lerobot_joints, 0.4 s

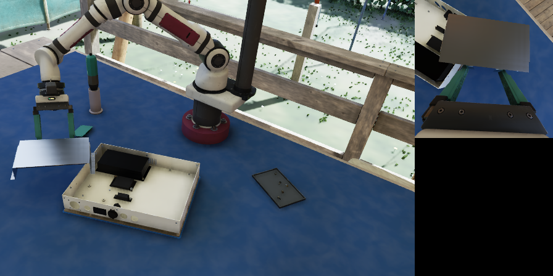R joints 39 49 81 24 66 49, 465 -202 106, 37 40 -83, 75 -67 1, 71. Camera 969 546 768, -71 -39 -58, -54 84 9
{"j1.pos": 38.9, "j2.pos": 48.9, "j3.pos": 80.6, "j4.pos": 24.3, "j5.pos": 65.6, "j6.pos": 49.1, "grip.pos": 89}

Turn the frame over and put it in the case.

{"j1.pos": 31.8, "j2.pos": 47.4, "j3.pos": 83.6, "j4.pos": 19.7, "j5.pos": 70.2, "j6.pos": 40.1, "grip.pos": 77}
